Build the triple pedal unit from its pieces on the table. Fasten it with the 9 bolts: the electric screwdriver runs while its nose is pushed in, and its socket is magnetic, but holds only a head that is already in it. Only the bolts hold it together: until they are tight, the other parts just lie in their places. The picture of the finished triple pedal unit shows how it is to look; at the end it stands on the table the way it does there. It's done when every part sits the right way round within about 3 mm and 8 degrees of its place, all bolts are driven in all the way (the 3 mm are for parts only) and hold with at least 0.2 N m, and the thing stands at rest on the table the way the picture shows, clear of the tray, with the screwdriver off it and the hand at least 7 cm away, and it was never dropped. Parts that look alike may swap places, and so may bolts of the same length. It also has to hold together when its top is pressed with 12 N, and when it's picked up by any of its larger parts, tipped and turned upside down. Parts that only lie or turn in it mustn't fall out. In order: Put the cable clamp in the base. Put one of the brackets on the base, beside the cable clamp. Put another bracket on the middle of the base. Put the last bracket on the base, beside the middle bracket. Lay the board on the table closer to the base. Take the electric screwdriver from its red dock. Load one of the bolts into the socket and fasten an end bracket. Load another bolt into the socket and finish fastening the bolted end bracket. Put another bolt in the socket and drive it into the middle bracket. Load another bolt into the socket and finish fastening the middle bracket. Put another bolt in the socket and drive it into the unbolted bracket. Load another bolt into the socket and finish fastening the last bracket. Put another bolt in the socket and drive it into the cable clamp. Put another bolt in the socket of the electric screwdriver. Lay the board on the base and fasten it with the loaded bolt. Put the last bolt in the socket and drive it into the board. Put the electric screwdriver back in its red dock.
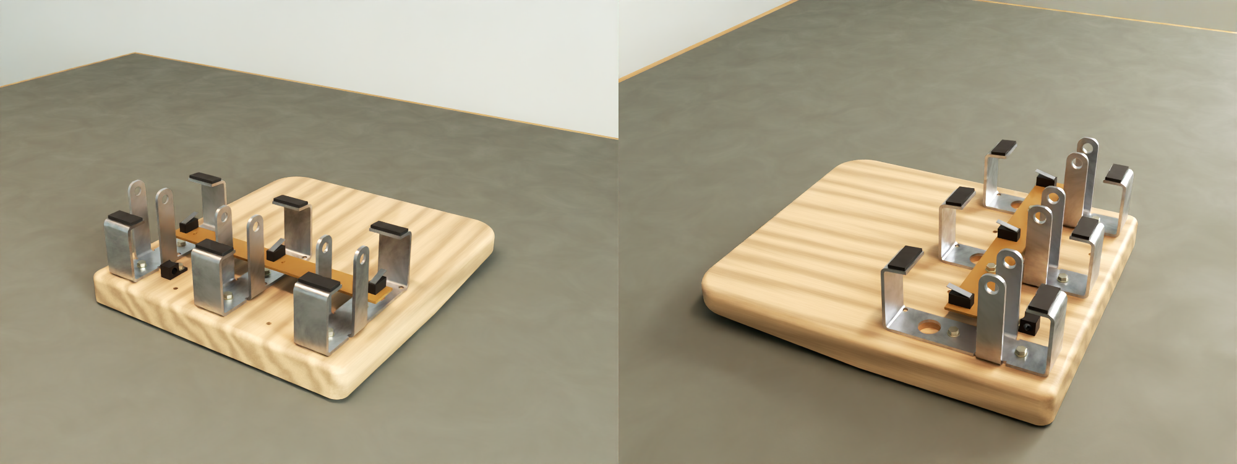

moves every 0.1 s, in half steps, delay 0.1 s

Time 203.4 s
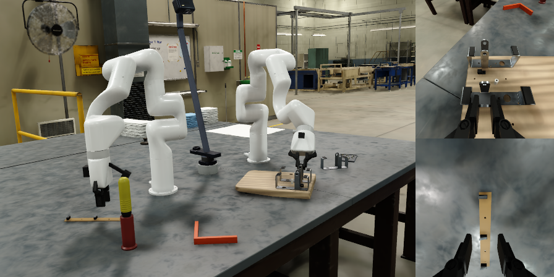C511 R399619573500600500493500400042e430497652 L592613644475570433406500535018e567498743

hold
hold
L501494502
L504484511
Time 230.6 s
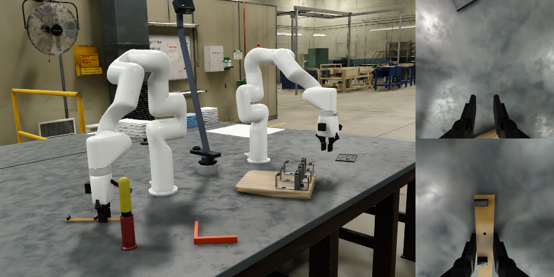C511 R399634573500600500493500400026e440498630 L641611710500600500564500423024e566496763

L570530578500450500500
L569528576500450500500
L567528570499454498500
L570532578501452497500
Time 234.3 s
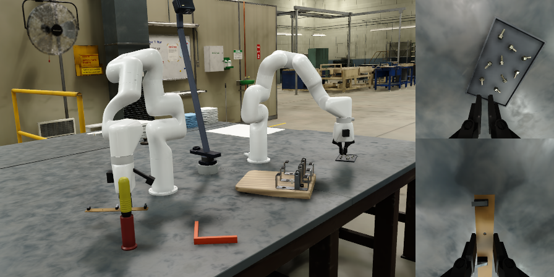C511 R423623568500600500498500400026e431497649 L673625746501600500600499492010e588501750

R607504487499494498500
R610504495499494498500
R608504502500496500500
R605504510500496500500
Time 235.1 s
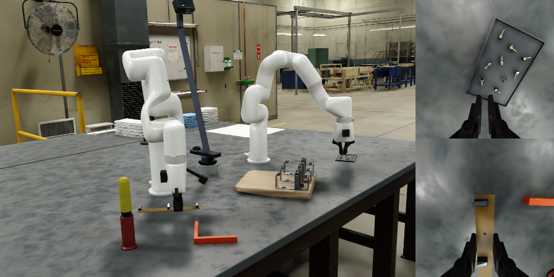C511 R469625570500600500505500400026e438496643 L673625746501600500600499492010e588501750

R602504545500494500500
R594504551
R592502558501494497500
R594502562499494498500
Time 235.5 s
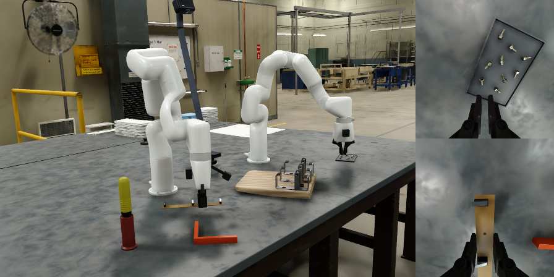C511 R487626579499600500507500400026e442496642 L673625746501600500600499492010e588501750

R591504561500494500500
R590506559500494500500
R588508558502494499500
R585506552499494498500
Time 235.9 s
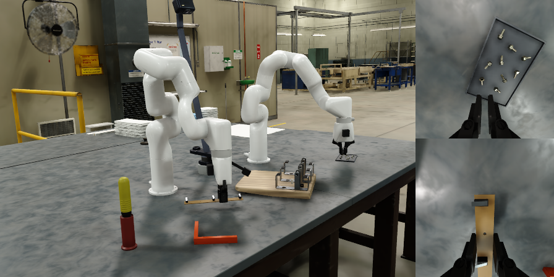C511 R509627593500600500512500401026e448496642 L673625746501600500600499492010e588501750

R574506544500494500500
R556508533
R538512524502498499500
R520518512501498497500
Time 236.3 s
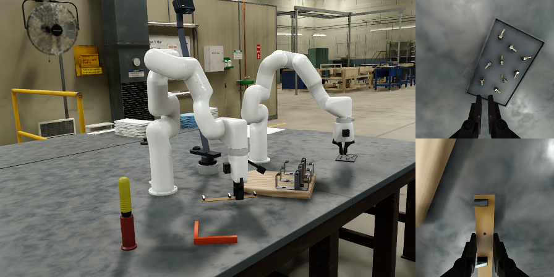C511 R523628602499600500515500401026e456497640 L673625746501600500600499492010e588501750

R506524504
R500520500
R498516501
R500512500
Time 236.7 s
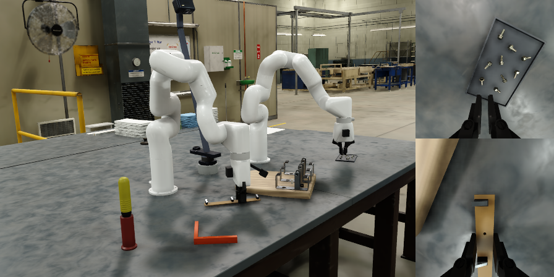C511 R524632603500600500516500401026e461498639 L673625746501600500600499492010e588501750

R500510500
hold
hold
hold
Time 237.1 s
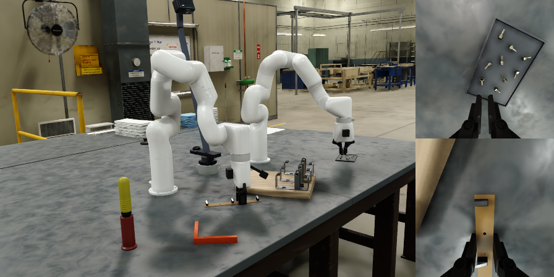C511 R524634603500600500516500401026e462499638 L673625746501600500600499492010e588501750

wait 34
R497504499500500500515
R497504499500500500511
hold
hold
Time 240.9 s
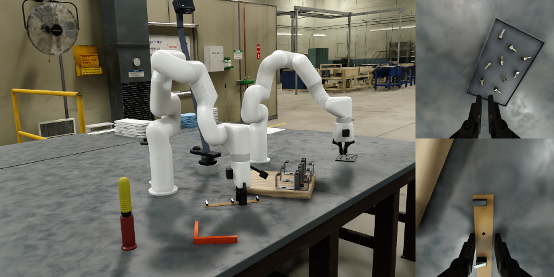C511 R524634602500600500516500401037e462499638 L673625746501600500600499492010e588501750

R499502503
R499490503
R499472503
R504450499
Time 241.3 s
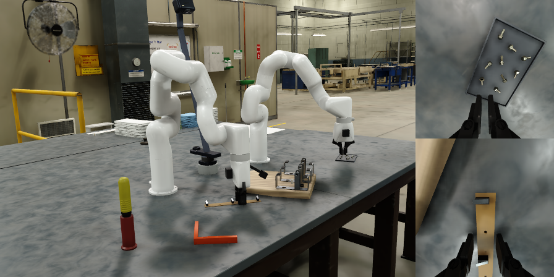C511 R524633603500600500516500401037e462499638 L673625746501600500600499492010e588501750

R501438497
R491424488500510500500
R476418477500524500500
R457430457501544502500
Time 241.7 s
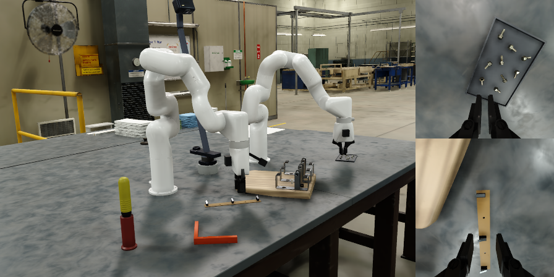C511 R523619602501600500512499401037e451496643 L673625746501600500600499492010e588501750

R438450443501560502500
R426464435503570501500
R424466434500572500500
R421466431500574500500
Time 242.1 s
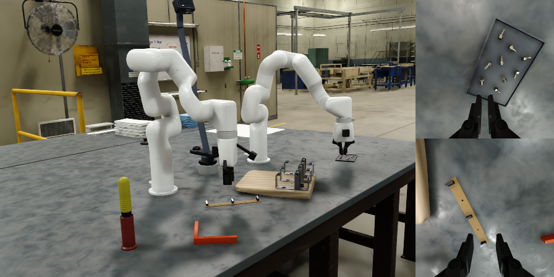C511 R512609592501600500475500403037e439496648 L673625746501600500600499492010e588501750

R421468432501572502500
R420468429501572502500
R422466434501570502505
R422468434501570502500
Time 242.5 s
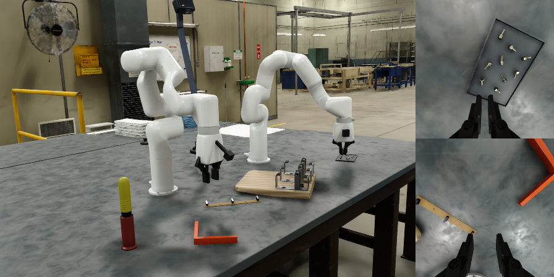C511 R494601575501600500425500434037e434496651 L673625746501600500600499492010e588501750

R425466431498572501508
R427466430498572501500
R423466432500572500506
R425468435501570502500
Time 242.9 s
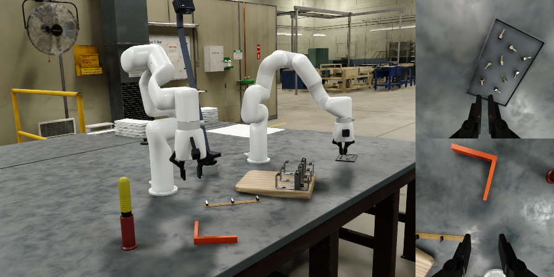C511 R478594561501600499402500481046e435496652 L673625746501600500600499492010e588501750

R423466432501572502504
R425464431501570502500
R424466434500568500500
R423468432500570500500
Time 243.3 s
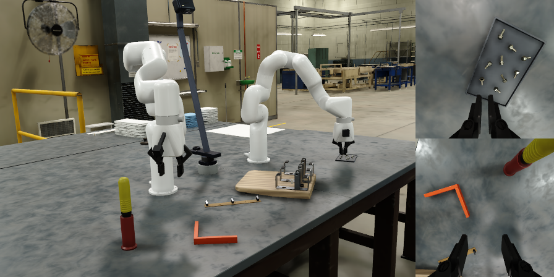C511 R461587546500600500406500533054e438496647 L673625746501600500600499492010e588501750

R428470432500570500500
R427470430501572502500
R428468432499570503500
R434470436500566500500
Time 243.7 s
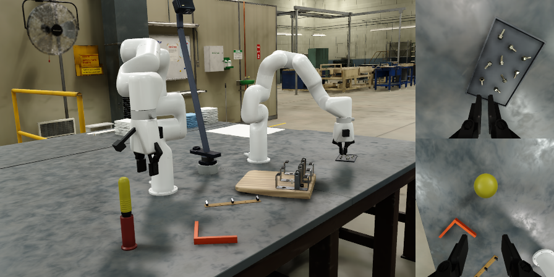C511 R446580532500600500435500576054e442496638 L673625746501600500600499492010e588501750

R434470438500562500500
R445478453500550500500
R461484466498534501500
R477490481498518501500
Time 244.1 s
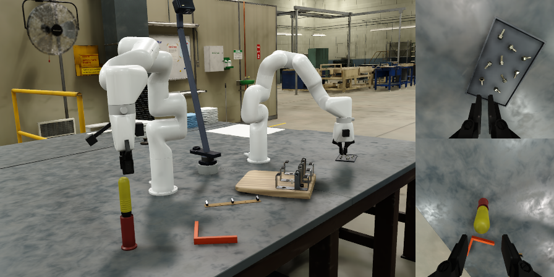C511 R433575520500600500471500596054e445499626 L673625746501600500600499492010e588501750

hold
hold
R500500500500500500500
hold
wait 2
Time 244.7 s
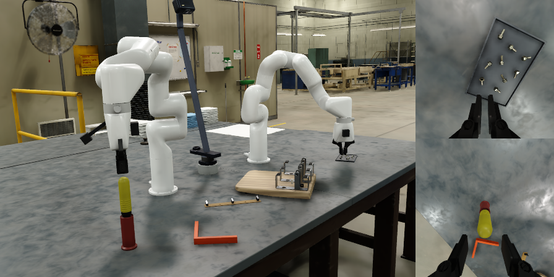C511 R432574519500600500476500597054e446499624 L673625746501600500600499492010e588501750

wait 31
R500504500 L499504503
R501514502 L499508507500498500500
R501528502 L497516510499496503500
R502540499 L498522512498496501500
R502548499 L497524510500496500500
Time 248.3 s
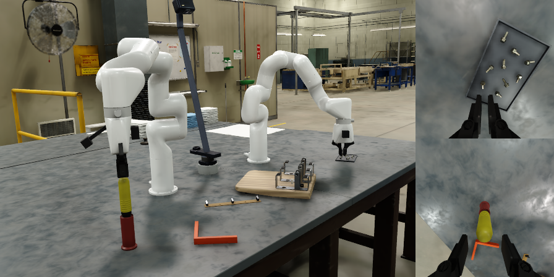C511 R432578519500600500476500597054e446500624 L672628747500600500600500494010e589502750

R501554502 L497522508
R501552502 L499516503
R500546500 L499512503
R500536500 L500508500
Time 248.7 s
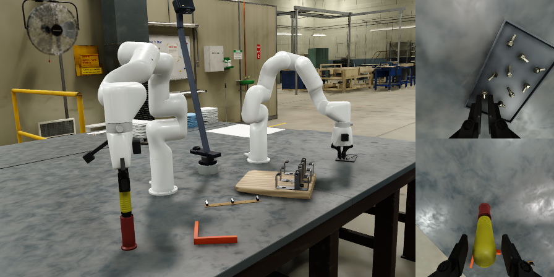C511 R432589519500600500476500597054e447500621 L672632749500600500600500496010e592503748

R498526501 L498508501
R500518500 L500506500500500500489
R500514500
R501512502
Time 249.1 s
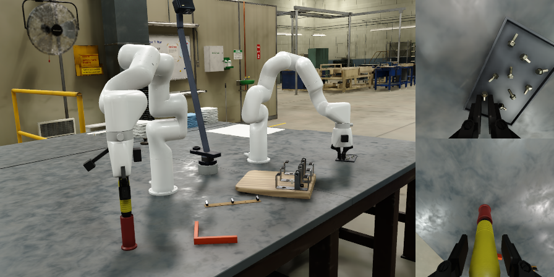C511 R432594519500600500476500597054e447501620 L672633749500600500600500496011e593504748

R500506500
hold
hold
R500500500500500500460
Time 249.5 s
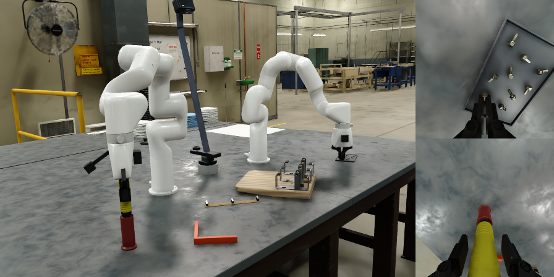C511 R432595519500600500476500597054e447501619 L672633749500600500600500496003e593504748

R500500500500500500460
R500500500500500500460
R500500500500500500460
R500500500500500500461
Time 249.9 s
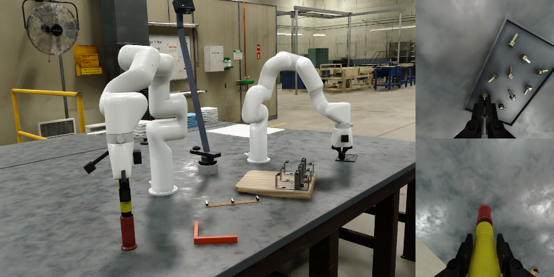C511 R432595519500600500476500597034e447501619 L672633749500600500600500496003e593504748

hold
hold
hold
hold
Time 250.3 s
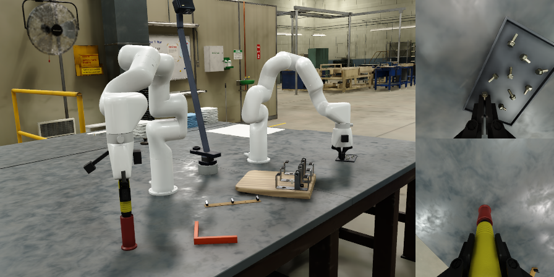C511 R432595519500600500476500597032e447501619 L672633749500600500600500496003e593504748

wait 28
R500490500 L500496500
R502472499 L498484501
R502446499 L499474496500506500500
R500426500 L497470493498512501500
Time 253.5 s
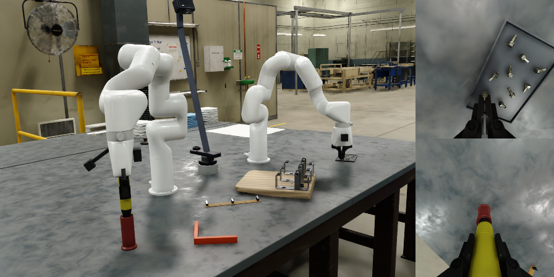C511 R432592519500600500476500597032e447501620 L672631749500600500600500495003e592503748

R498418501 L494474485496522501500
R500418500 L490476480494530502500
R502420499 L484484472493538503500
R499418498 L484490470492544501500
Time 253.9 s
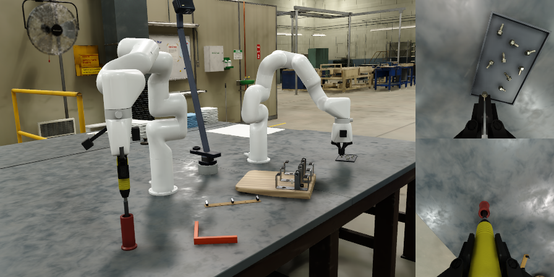C511 R432576519500600500476500597032e446499624 L670626745499600497597500477003e588501751

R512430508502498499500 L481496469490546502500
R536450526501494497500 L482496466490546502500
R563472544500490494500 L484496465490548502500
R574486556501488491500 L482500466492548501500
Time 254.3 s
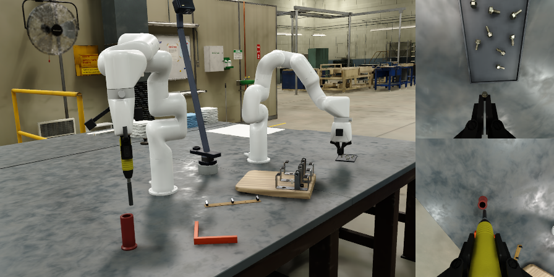C511 R437564523501600500473500596032e445498628 L666625738496600491584498446003e585500753

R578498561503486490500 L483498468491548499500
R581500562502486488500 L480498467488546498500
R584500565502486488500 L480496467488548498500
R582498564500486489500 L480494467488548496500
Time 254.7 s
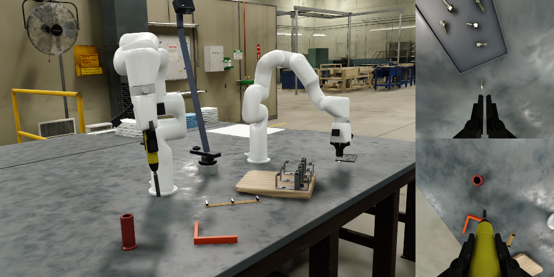C511 R453563536509600501464502593032e441496640 L662624731493599486561493421004e585500753

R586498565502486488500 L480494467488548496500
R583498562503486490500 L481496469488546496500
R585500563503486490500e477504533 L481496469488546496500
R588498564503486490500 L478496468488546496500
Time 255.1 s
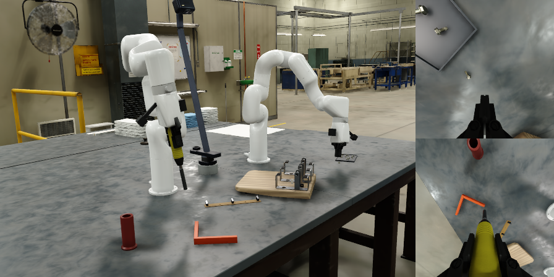C511 R471563550516599504455504589032e437496650 L658623724490597480529484406000e583499753

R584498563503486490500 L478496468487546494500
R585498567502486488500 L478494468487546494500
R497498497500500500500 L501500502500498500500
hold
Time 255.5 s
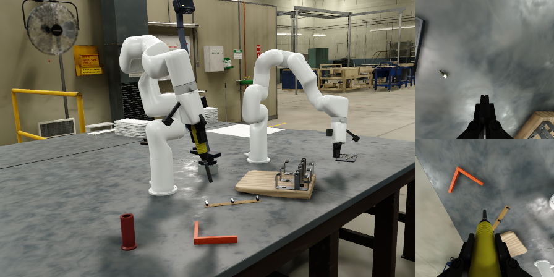C511 R489563563521597507446506584032e432497656 L654622718487596476498475403000e582499753

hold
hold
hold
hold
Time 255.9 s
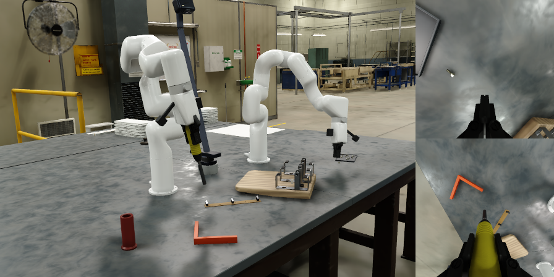C511 R482563558519598506449505586032e434497655 L656623720488597477509478403000e582499753

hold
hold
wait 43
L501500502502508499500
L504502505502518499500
